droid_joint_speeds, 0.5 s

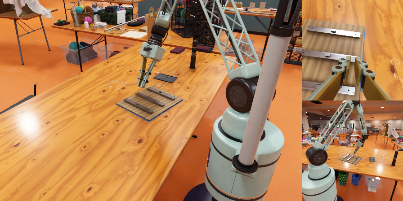R joints 32 36 115 39 46 -139, 643 -208 82, 11 45 -88, 97 -25 -1, 13. Torso joints 5. Base. Camera -7 943 728, 39 -77 -50, -89 -46 1

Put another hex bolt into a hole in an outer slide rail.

[-0.09, -0.03, -0.13, -0.48, 0.03, 0.40, 0.80, 0.000, 0.000, 0.000, 0.000]
